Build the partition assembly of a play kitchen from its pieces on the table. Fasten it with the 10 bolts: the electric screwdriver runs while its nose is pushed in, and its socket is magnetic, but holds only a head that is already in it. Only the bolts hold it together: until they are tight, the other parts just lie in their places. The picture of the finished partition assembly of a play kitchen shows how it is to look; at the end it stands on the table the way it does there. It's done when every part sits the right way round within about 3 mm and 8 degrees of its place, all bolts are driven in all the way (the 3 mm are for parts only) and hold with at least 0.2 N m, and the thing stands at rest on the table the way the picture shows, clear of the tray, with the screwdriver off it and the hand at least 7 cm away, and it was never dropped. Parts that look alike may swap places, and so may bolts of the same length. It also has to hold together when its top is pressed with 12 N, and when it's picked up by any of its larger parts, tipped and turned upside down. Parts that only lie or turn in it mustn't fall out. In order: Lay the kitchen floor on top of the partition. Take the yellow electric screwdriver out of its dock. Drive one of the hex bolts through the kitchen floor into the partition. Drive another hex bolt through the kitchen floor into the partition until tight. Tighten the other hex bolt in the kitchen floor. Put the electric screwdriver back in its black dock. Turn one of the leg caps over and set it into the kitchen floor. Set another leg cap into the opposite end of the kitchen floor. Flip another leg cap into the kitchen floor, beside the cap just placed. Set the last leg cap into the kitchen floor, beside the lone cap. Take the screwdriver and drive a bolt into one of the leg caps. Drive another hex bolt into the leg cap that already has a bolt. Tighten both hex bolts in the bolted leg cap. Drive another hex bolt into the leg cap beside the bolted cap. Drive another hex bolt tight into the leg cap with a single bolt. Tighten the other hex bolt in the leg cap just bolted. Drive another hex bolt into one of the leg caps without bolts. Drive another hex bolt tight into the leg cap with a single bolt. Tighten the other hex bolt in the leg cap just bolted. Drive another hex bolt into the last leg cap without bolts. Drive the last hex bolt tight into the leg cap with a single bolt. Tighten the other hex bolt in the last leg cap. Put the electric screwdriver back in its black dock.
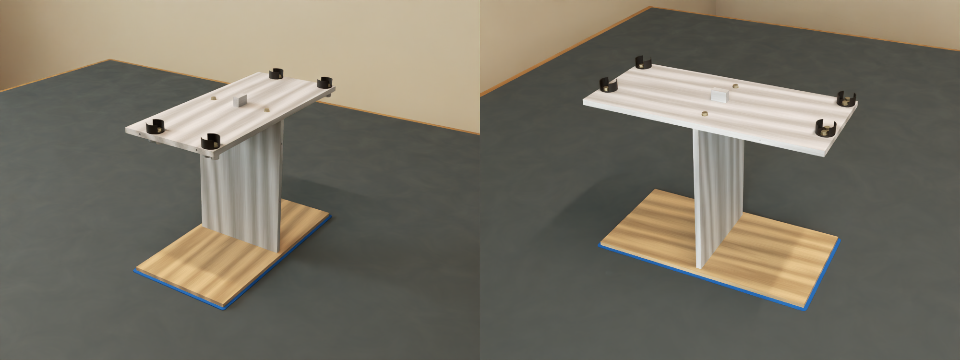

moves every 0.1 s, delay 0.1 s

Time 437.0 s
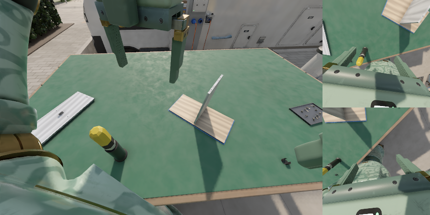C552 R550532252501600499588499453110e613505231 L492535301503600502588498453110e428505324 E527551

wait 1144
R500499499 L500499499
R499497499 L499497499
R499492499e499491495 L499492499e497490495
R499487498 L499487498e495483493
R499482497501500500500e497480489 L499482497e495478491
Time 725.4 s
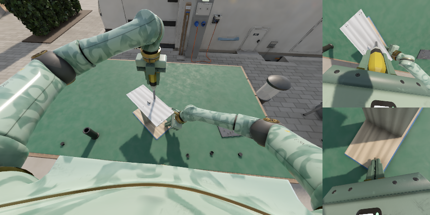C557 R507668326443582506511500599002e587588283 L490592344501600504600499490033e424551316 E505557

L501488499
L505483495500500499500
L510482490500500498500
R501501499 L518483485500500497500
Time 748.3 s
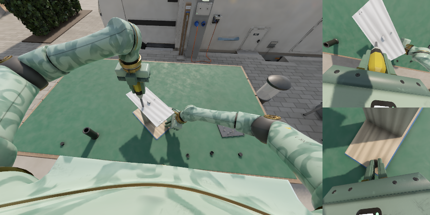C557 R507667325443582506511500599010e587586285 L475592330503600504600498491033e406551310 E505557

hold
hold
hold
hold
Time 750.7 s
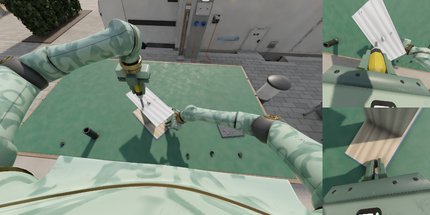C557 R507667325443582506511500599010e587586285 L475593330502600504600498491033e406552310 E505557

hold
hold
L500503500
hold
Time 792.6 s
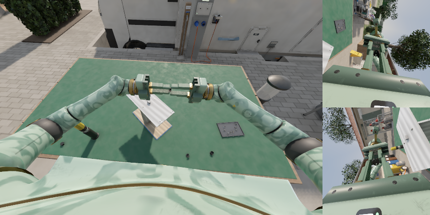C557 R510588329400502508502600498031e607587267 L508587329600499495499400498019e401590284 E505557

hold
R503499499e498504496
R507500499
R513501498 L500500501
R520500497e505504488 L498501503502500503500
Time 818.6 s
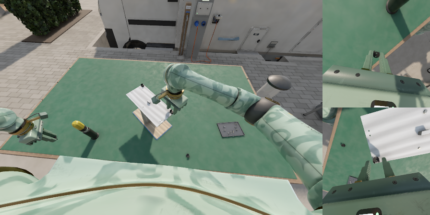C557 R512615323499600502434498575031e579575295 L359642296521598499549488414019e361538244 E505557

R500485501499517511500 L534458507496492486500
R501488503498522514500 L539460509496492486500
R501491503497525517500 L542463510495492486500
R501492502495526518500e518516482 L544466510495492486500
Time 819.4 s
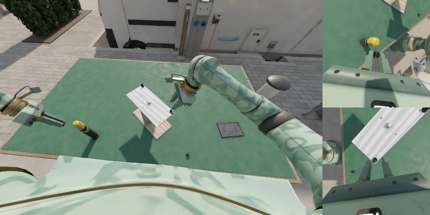C557 R512606325461592504491492599030e591581286 L389614303553585497559461429019e361535240 E505557

R501490502487523519500 L550477509493493486500
R501491502486522519500e509515480 L549480509493493486500
R502492502485521519500 L549482510493493487500
R502491502483520519500 L552483511493494487500
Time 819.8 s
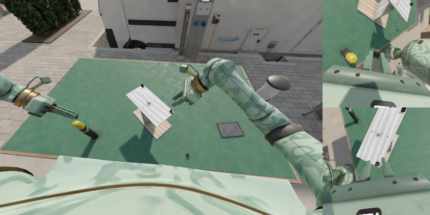C557 R513602326437577506528516595030e598588276 L412603308570571495556441441019e361537246 E505557

R502490502482518519500 L555484510493494487500
R502489502481517519500 L556485511492494487500
R501488503480516520500 L554486512492494487500
R502489503479515520500 L553486513492495487500
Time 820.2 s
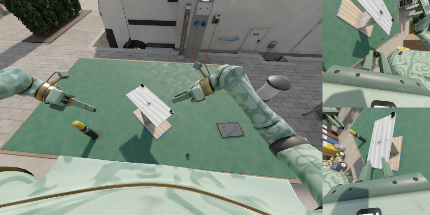C557 R514599327421561506541545579030e600591270 L432597312580559494550428452019e362540252 E505557

R503489502478513519500e500511485 L552487513492495487500
R504488502477511519500 L552488513491495487500
R504488502477510520500 L553489511491496487500
R504488503476508520500 L553491512491496487500
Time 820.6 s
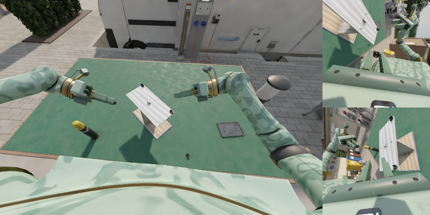C557 R516594328407537507535581547030e601595263 L456591318591541494537413466019e367548268 E505557

R504489502475506520500 L552493513491496488500
R504489502477505519500 L551495514491496488500
R504491501479504517500 L551497512491497488500e526538525
R503493501484502513500 L552498512491497487500e530544521
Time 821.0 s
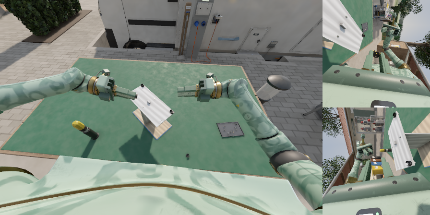C557 R518590329401512507513598513030e600598259 L478588323597524493522405479019e376560280 E505557

R502495500489501509500 L551498512490497487500e535547518
R500497500494500505500 L548499512491498489500e537546514
L544499511492498490500e538542510
L535500508494498492500
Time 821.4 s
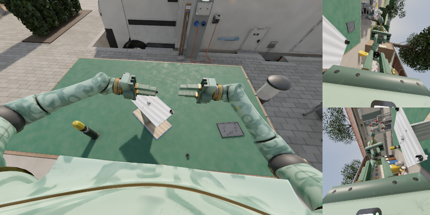C557 R518588329400502508502600498030e599599258 L496588327599508493507401491019e387574286 E505557

R500499499 L523501505495499494500e523522502
L512502503
hold
L501500500500499500500
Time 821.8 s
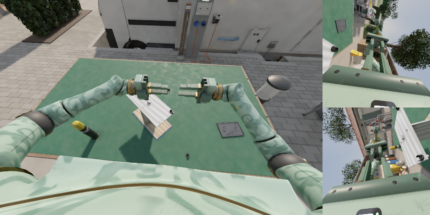C557 R518588329400502507502600498030e599599258 L507588330600499494499400499019e397584288 E505557

hold
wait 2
L500500500
hold
hold
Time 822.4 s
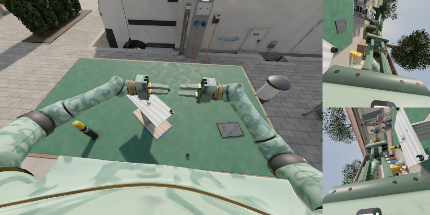C557 R518588329400502507502600499030e599599258 L507588330600499495499400499019e397584288 E505557

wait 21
R500500499500500500496
R498500500
R495500500
R489501501
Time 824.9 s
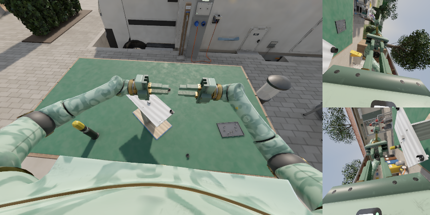C557 R518588329400502507502600499026e599599259 L507588330600499495499400499019e397584288 E505557

R484502501
R483502501
R485500500
R489499500
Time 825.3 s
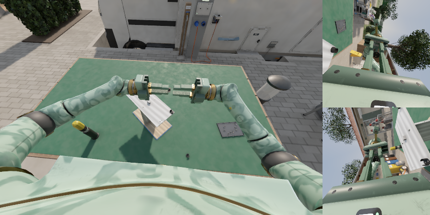C557 R512589330400502507502600498026e596600260 L507588330600499495499400499019e397584287 E505557

R492499500
R495499501
hold
R499500500
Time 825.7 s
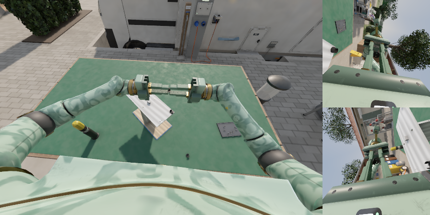C557 R508589330400502507502600499026e593601262 L507588330600499495499400499019e397584287 E505557

hold
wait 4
R500500499500500500474
hold
hold
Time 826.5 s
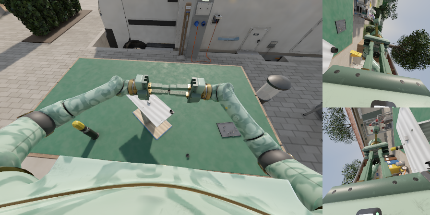C557 R508589330400502507502600498019e593601261 L507588330600499495499400499019e397584288 E505557

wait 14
L500500500500500500515
L500500500500500500512
hold
L500499499
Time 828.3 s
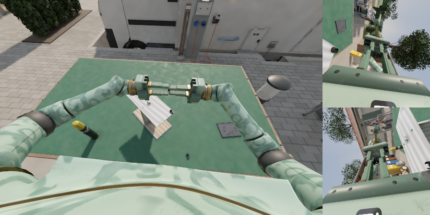C557 R508589330400502507502600498019e593601261 L507588330600499495499400499031e397584288 E505557

hold
hold
L498499500e502505497
L494499501
L488500501
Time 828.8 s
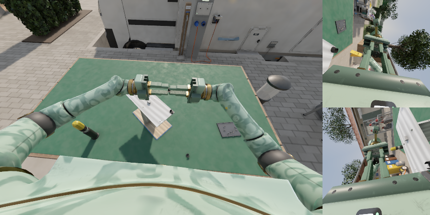C557 R508589330400502507502600498019e593601261 L506588330600499495499400499031e397584287 E505557

R499500499503500498500 L482500501e493503489
R498502497507500495500 L477501499500500501500e491504486
R497504495512499491500 L471502499501500506500e486499486
R496506494517498487500 L466505500501500511500e482492489
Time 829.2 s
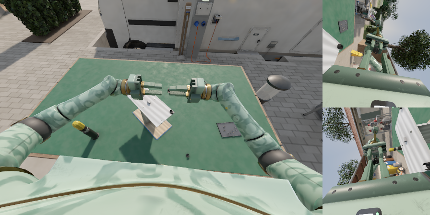C557 R508590329400506508506600505019e594601261 L498589330600501495501400499031e394586283 E505557

R495506493521496483500 L464509501502500518500e478482493
R495507493523495481500 L462513501502501523500
R495508493524494480500 L459513500502501527500
R496508492524492481500e502493511 L456514498502500529500
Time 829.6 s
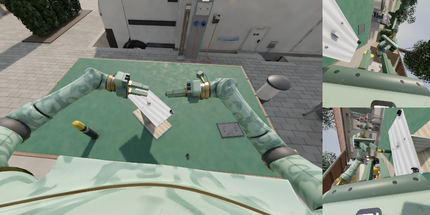C557 R506593327405531507531586540019e597597265 L480594331594533495533406496031e382575279 E505557

R495508491523490481500 L454514497503500529500
R495509491522489481500 L454513498503501529500
R496508492521487480500 L454511499502501530500
R497508492521485480500 L454510499502500530500
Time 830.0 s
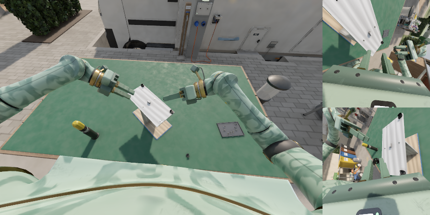C557 R504596323416554507542557570019e597593271 L461599330572569497569428493031e375561278 E505557

R497507492520484481500 L453510499503500530500
R497507492519483482500 L452510498503501530500
R498506492517482481500 L451508498502501530500
R499506492516481481500e490486520 L452507499502500529500
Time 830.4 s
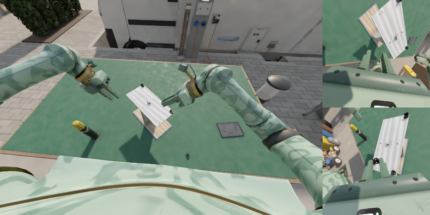C557 R502598321430571506535527590019e595589277 L443603330542591500590458491031e372555277 E505557

R498506492515480481500 L458508499502500527500
R497507492514479481500 L465508499501500523500
R496506491512477482500 L475506499501501517500
R497506491511476482500 L484503499501501511500
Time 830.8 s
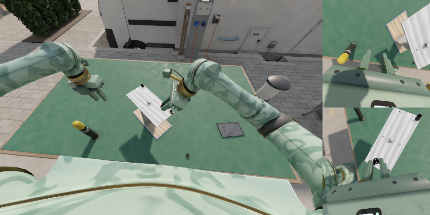C557 R501601317452588505506498600019e589580288 L425606329506600503599494491031e372551278 E505557

R497506492509476482500 L493501498
R498505493508476482500
R498505493507475482500e476482518
R498505493505474482500
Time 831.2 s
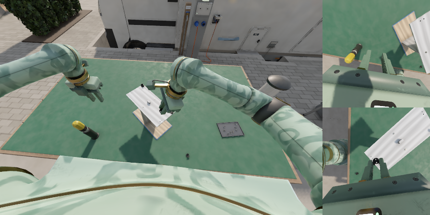C557 R499604314475597503468489594019e581573296 L424606329502600504600499490031e372551278 E505557

R498505493503475483500
R498506493502478485500
R499508494501483489500
R500509495500488492500
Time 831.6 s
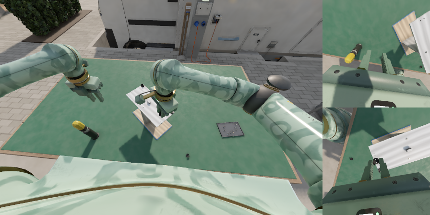C557 R498607311496600502438496579019e571566301 L424606329502600504600499490031e372551278 E505557

R500508497500494496500
R500507499
R500504500500500500500
hold
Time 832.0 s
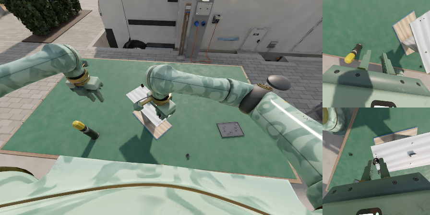C557 R498610310500600501434499575019e570567301 L424606329502600504600499490031e372551278 E505557

R500499499
hold
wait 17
R500500500
R500503501
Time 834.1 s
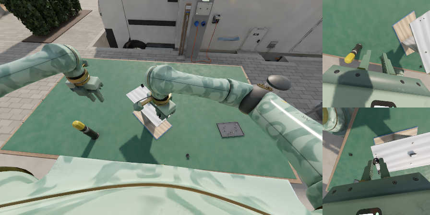C557 R498610310500600501434499575019e570567301 L424606329502600504600499490031e372551278 E505557

R500507501e499509496
R500511500
R500514499
R500515499
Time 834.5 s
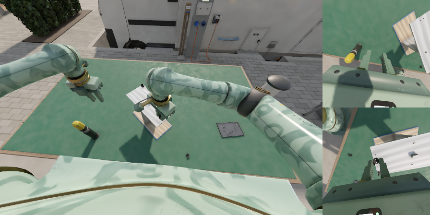C557 R498614311500600501434499575019e569572299 L424606329502600504600499490031e372551278 E505557

R500514499
R500510499
R500507499
R500505499
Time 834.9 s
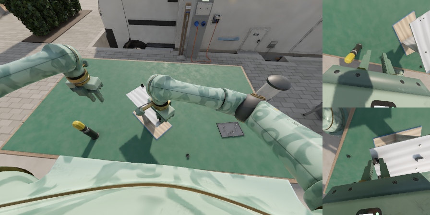C557 R498619310500600501434499575019e569574298 L424606329502600503600499490031e372551278 E505557

R500504499
R500502499
R500501499
hold
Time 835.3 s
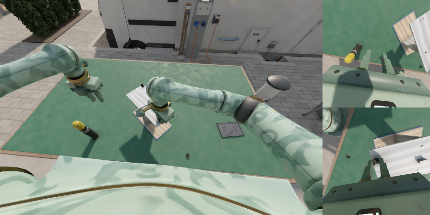C557 R498620310500600502434499575019e569576297 L424606329502600504600499490031e372551278 E505557

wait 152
R500500500500500500515
R500500500500500500509
hold
hold
